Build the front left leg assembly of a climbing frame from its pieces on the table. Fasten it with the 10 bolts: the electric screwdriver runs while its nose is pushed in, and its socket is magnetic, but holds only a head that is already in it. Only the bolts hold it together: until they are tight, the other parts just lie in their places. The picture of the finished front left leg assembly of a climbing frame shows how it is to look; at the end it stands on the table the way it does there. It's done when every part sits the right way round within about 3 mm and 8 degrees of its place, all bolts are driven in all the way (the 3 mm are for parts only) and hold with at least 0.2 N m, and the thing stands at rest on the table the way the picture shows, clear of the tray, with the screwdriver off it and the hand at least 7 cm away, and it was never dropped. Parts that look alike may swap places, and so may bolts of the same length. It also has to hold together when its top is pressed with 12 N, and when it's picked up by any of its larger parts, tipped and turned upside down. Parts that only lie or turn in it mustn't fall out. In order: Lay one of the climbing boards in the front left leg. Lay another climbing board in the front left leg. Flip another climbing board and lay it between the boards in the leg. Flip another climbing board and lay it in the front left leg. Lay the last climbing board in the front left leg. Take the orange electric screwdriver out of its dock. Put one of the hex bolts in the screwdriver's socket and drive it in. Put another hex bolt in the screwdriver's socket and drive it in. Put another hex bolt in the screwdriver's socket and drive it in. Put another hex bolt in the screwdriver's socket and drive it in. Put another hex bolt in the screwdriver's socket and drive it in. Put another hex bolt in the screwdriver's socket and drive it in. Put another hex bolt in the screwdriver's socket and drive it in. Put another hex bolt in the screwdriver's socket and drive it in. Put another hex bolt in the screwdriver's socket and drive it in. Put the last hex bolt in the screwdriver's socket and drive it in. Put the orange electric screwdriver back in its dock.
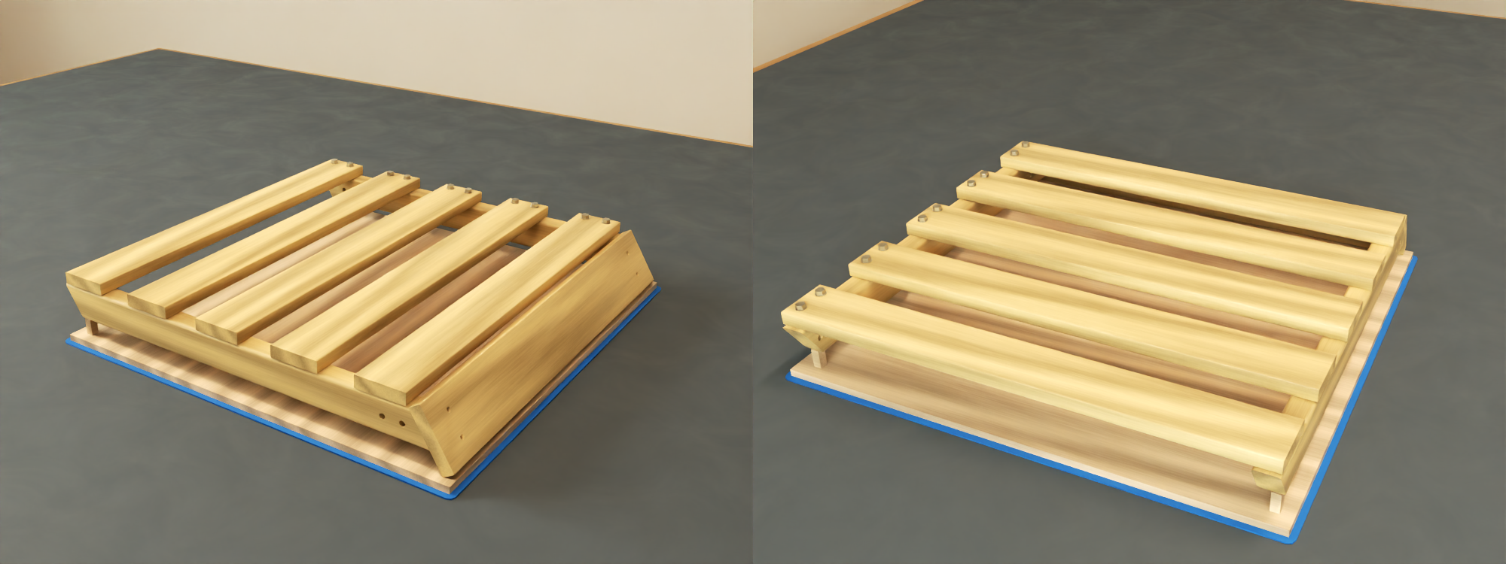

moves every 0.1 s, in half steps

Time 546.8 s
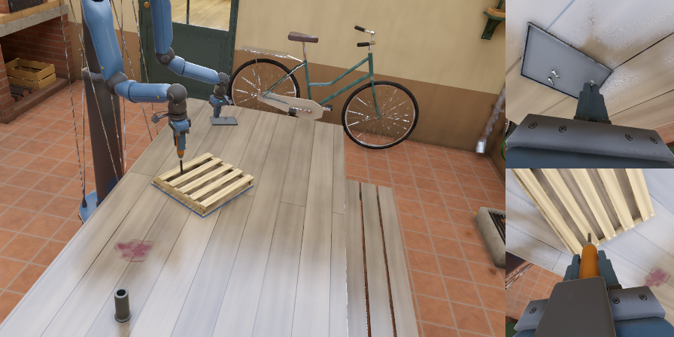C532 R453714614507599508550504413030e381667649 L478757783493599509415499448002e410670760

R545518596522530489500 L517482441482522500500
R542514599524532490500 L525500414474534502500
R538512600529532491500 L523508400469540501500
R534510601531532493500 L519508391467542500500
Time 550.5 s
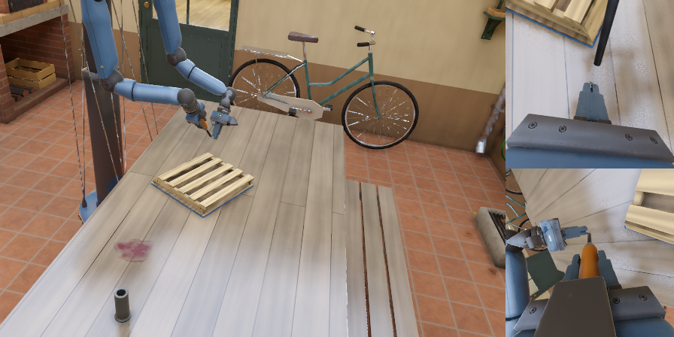C532 R468719681526576559478564426030e373669660 L481753708476582448409500542002e425668755

R511508522
R511512520
R507510513
R502506508 L498498500
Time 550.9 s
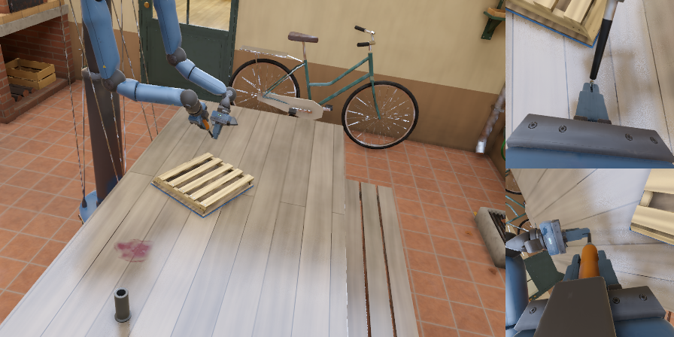C532 R471722685526576559478564426030e375669660 L481753708476582448409500542002e425668755

R501502504
R500500502
R500500502
R498500500
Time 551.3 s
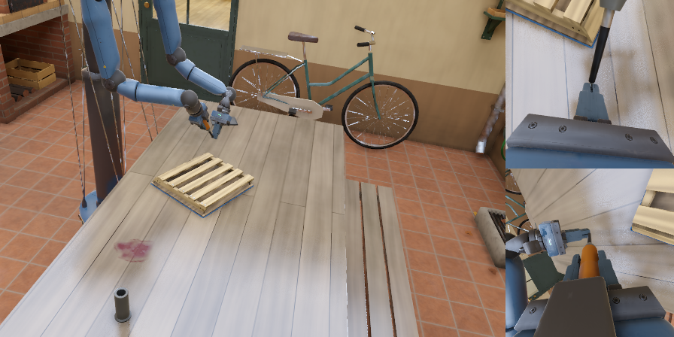C532 R471723686526576559478564426030e375669660 L481753708476582448409500542002e424668755

R498500500
hold
R500500498
R502498500
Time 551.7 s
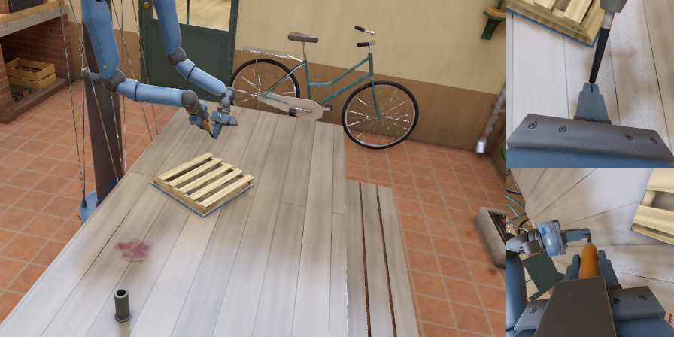C532 R471723686526576559479564427030e375669660 L481753708476582448409500542002e424668755

hold
R500496502
R499498502
R496500499
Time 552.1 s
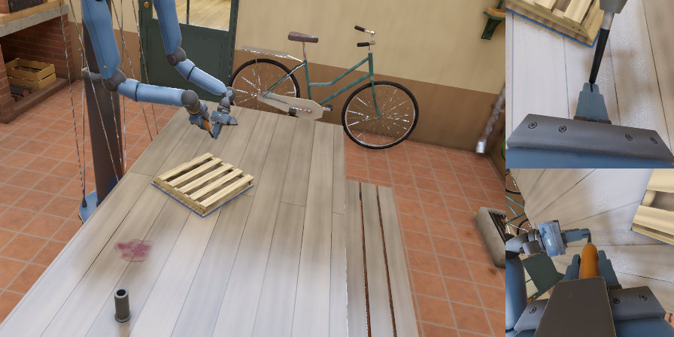C532 R471723686526577559478564426030e376669660 L481753708476582448409500542002e424668755

R497500497502502500500
R500498498503510505500
hold
R502498500496490493500
